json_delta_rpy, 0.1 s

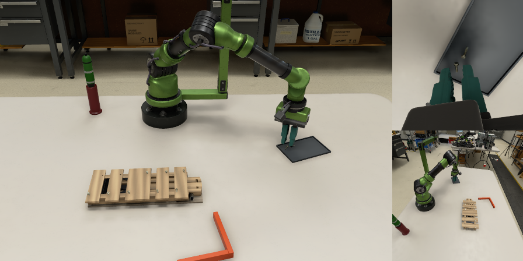R 217 411 39, 0 1 -100, 51 86 1, 15. Camera 1177 86 723, -83 2 -56, 3 100 0

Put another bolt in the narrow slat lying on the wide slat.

{"arm": {"grip": 0.12}}
